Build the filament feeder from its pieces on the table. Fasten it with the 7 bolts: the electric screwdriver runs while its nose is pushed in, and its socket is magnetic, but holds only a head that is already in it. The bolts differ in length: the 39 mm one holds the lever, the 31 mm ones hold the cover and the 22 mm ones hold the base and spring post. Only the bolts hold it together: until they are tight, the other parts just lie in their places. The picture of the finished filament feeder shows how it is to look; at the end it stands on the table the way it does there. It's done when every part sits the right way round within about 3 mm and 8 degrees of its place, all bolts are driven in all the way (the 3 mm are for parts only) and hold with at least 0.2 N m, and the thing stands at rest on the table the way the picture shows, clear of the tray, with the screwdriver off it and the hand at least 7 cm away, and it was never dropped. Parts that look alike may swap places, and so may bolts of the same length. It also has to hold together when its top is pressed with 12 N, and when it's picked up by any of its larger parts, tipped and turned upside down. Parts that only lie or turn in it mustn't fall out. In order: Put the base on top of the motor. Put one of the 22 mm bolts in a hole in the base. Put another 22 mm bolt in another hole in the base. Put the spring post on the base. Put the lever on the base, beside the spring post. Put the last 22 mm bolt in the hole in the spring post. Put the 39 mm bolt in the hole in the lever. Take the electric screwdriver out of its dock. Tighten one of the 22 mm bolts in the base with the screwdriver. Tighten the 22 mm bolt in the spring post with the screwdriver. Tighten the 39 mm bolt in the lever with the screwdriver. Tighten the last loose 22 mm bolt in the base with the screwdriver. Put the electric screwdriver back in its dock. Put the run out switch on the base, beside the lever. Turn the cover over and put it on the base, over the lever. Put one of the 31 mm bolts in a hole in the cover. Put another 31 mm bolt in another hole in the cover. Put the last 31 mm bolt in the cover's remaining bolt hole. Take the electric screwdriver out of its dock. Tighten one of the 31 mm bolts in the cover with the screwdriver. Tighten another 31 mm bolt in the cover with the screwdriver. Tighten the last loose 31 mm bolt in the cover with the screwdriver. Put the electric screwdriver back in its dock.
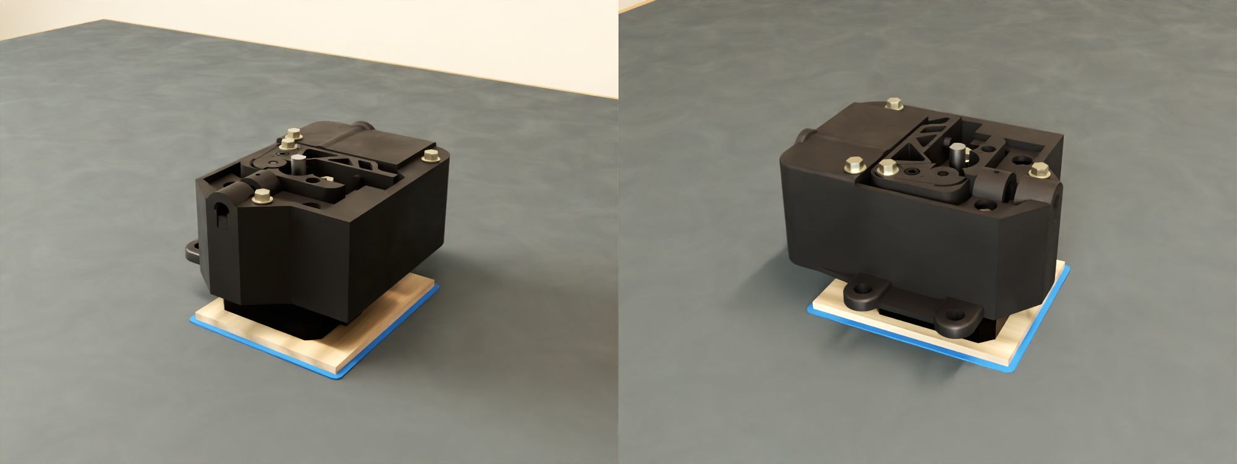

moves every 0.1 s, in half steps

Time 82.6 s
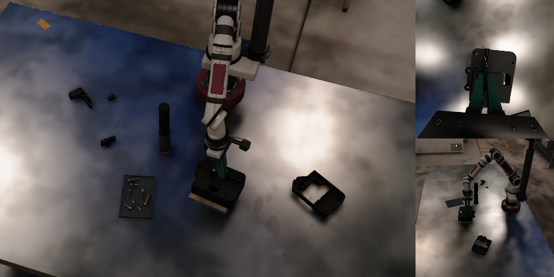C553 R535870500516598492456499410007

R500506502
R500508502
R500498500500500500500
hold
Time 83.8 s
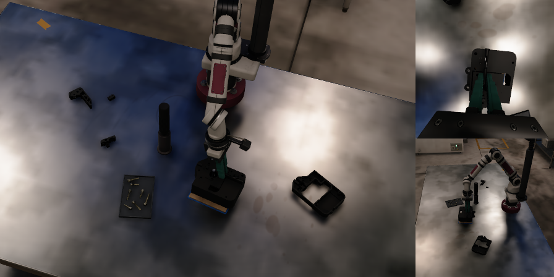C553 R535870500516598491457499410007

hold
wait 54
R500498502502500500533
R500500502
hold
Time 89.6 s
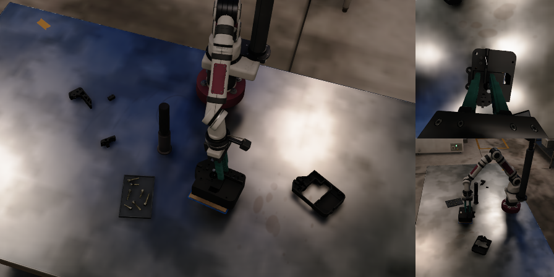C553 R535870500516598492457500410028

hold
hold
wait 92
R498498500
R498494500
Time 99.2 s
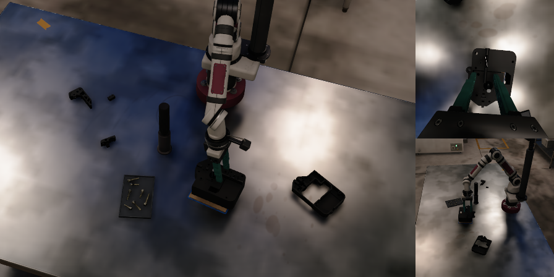C553 R534870500516598492457500410040

R496486500
R494478501
R488472499498494500500
R479472496498490502500
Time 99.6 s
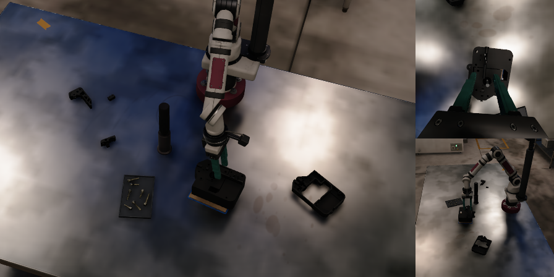C553 R532865500516598491459499409040

R469476494498484502500
R461482493499478504500
R454492489497472506500
R448502486497468506520
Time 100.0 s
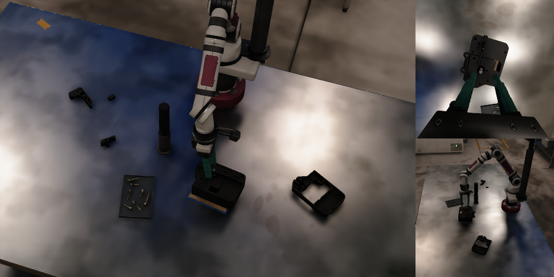C553 R523862498514599492476496403040

R438508483495464507500
R431512482495458509500
R421516479495452511500
R412518476497448510500
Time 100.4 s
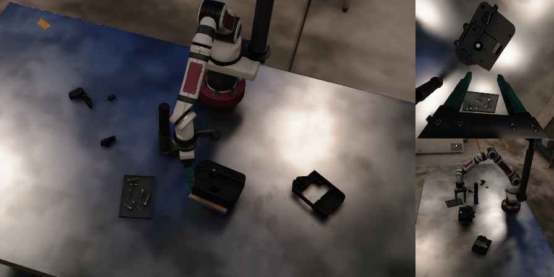C553 R507865493511599493510492401060

R408522475497444510500
R408524475497444510500
R407526477497444510500
R406526475499444510500
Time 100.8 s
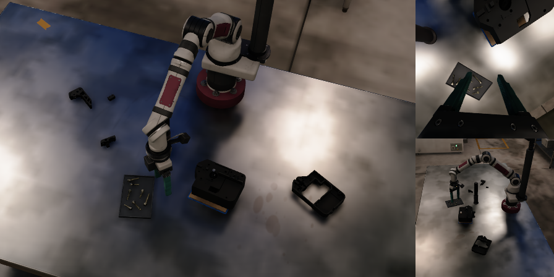C553 R487870487508600496550493414060

R406530475501444510500
R409534477501446510500
R421536479501452508500
R434536484501460506500
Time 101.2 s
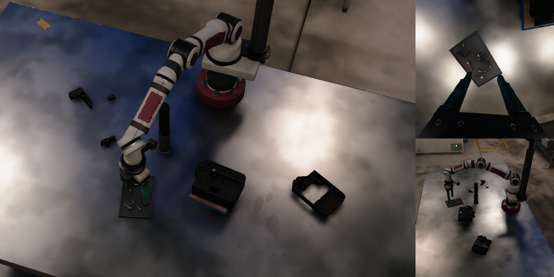C553 R469877482504600500579497438060

R452532488499472504500
R471526491499482504500
R487514496
R496504497
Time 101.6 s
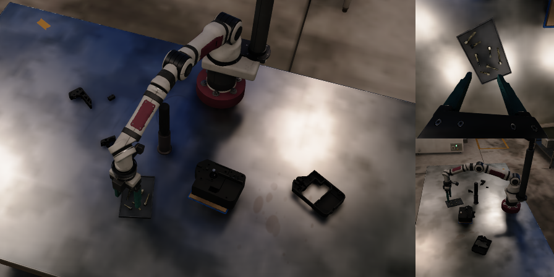C553 R464881481502600500585498448060

hold
R500500500500500500500
R500500500
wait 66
R500500500500504500500
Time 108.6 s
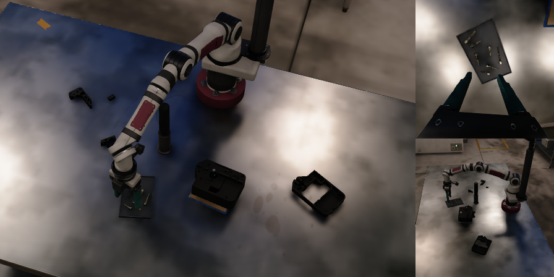C553 R464881480502600500585498448060

R500500500500510500500
R498502500500522502500
R498502502502534504500
R500502502502544504500
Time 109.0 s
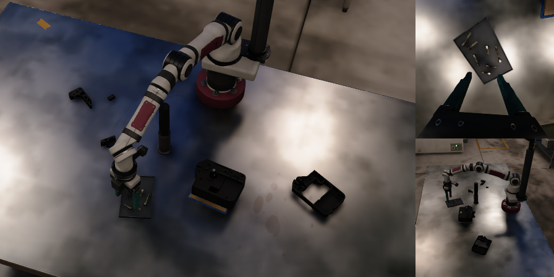C553 R464881481501600500576500435060

R500502500500552504460
R500502498500556504460
R500502498500556504460
R500502500500556504466
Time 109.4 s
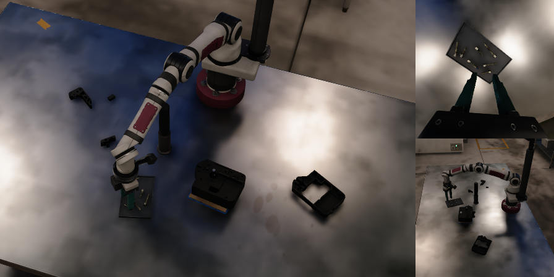C553 R464882481498600501544502410029

R500502498500556504500
R500504498499556506500
R500504500499556506500
R500502500499556504500
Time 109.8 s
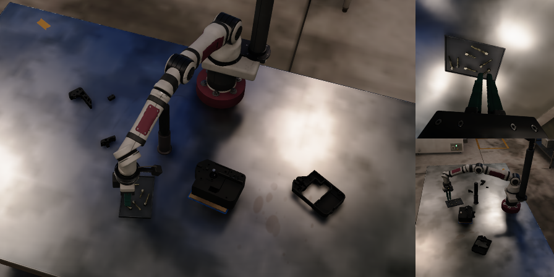C553 R464882481495600502503503400009

R500502498499556504500
R500502500499558506500
R498502500499556508500
R498502498499552506500
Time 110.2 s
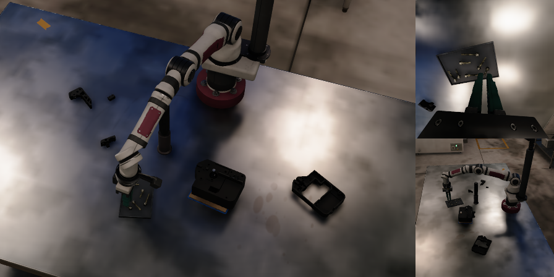C553 R464883482492600504461501408009

R500502498499544504500
R502502500499534504500
R500502500499522504500
R500502498498512502500
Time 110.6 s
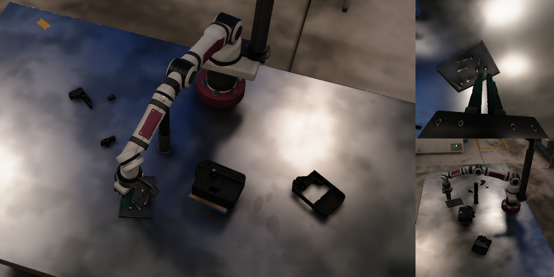C553 R464883482491599506438499421009

hold
R500500500
hold
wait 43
R500502500
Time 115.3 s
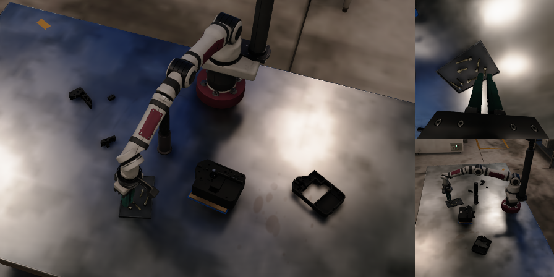C553 R464884482490599505437498423009

R500506500500496500500
R498512500500494500500
R498516500500494500500
R498516500500496500500
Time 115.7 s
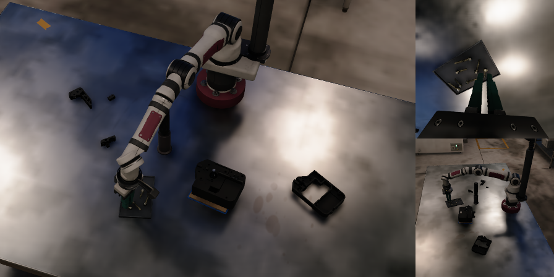C553 R464886482490599505440498420009

R498516500
R498514500
R500510500
R500506500
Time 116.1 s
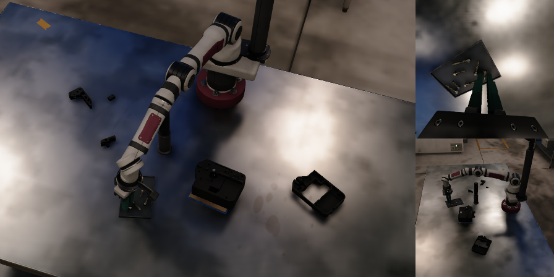C553 R464889482490599505440498420009

hold
R500500500500500500506
hold
hold
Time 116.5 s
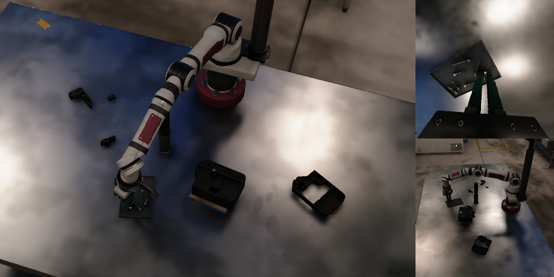C553 R464889482490599505440498420014

hold
R502500498
R505500495
R509500493
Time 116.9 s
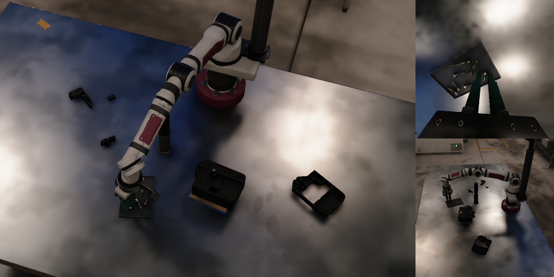C553 R465889481490599505440498420015

R511500493
R511500493
R509502495
R505502495
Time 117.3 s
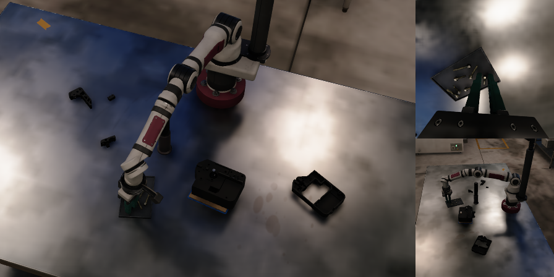C553 R467889480490599505440498420015

hold
hold
hold
R500500500500500500486
hold
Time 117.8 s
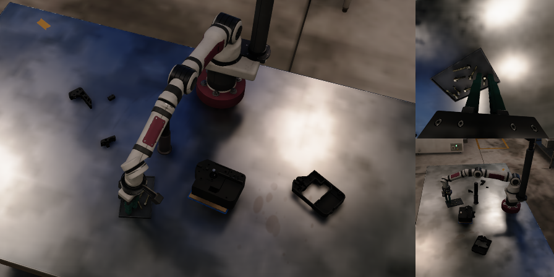C553 R467889479490599505440498420013

hold
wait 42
R500498500
R500492500
R506482501498498498500
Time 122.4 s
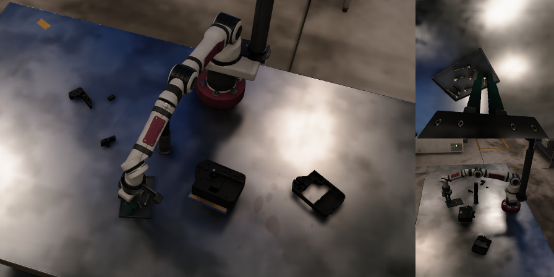C553 R467889479490599505440498420011

R516470502493498493500
R529458503488498483500
R547450506481496474500
R564448510474492465500
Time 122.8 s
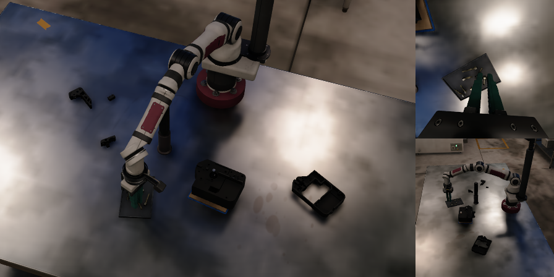C553 R473881480501600496441497419011

R576448513468492456500
R585450516465492448500
R587454520467490446500
R585456522467488446500
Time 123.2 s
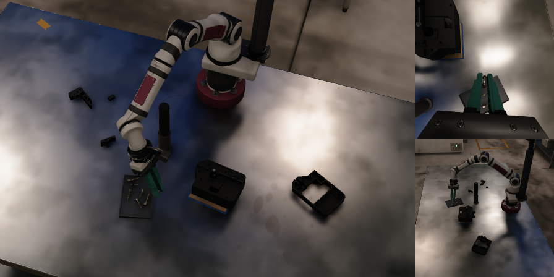C553 R491870484535590474445496416011

R582458524467488444500
R578462529469490443500
R576466531471490443500
R570474532473488443500
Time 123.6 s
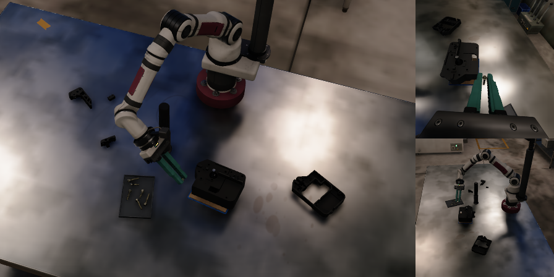C553 R508863490568562460450498413011

R562484531475488447500
R550494528481490456500
R535504520486494467500
R522512513491496479500
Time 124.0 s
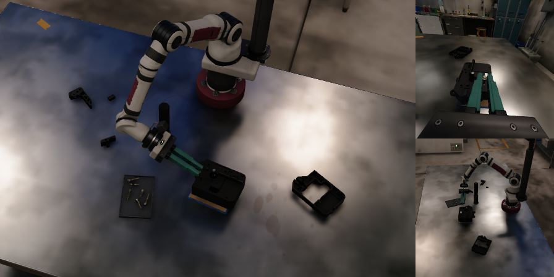C553 R519861495585531458456500410011

R509514507
R502510502
R500504500500500500500
hold
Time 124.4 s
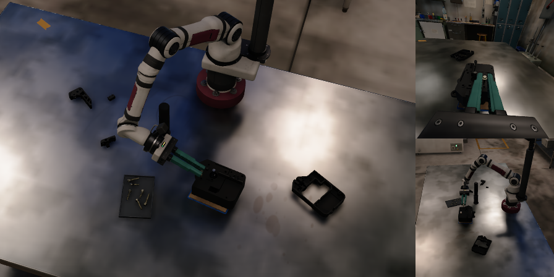C553 R520863496587527458457501410011

R500500500
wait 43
R498506500
R496510500
R498510500
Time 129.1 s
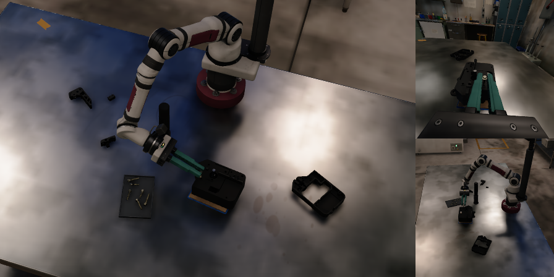C553 R519864496587527458457501410011

R502508498
hold
R502504500
hold
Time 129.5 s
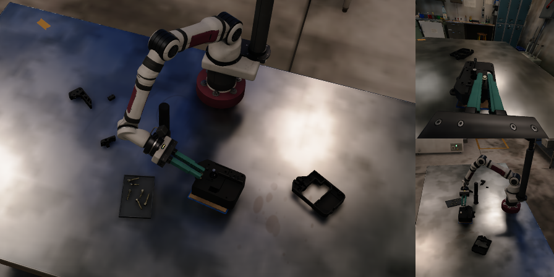C553 R520866496587527458456501410011

R502502500
hold
R502502500
R500502500
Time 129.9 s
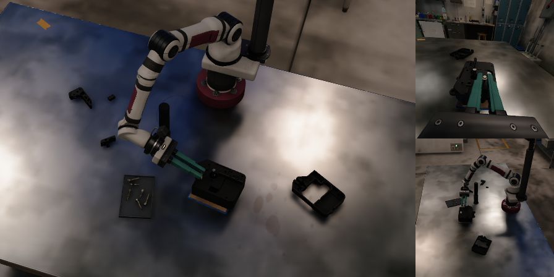C553 R520866496587527458456501410011

R500502500
R500502500
hold
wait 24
R500502500500500498500
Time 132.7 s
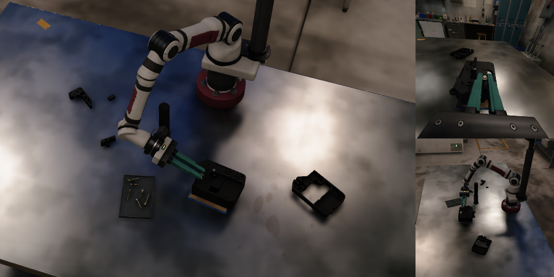C553 R520866496587527458457501410011

hold
R498504500
R498506500
R500506500
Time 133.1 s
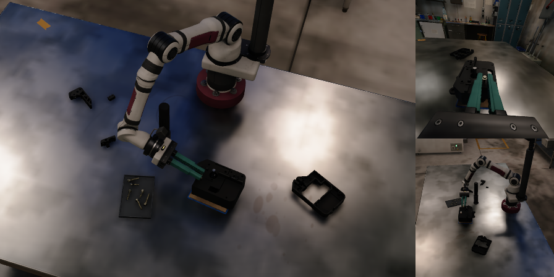C553 R520867496587526458457501410011

R500508500
R500510500
R500510500
hold
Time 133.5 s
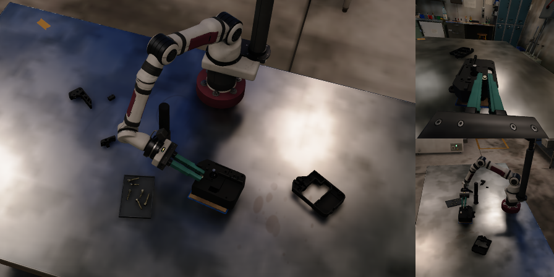C553 R520869496587526458457501410011

hold
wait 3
R500500500500500500515
R500500500500500500504
hold
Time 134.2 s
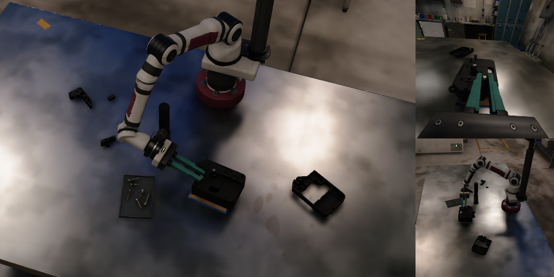C553 R520869496587526458457501410021

hold
hold
hold
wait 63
R498500502
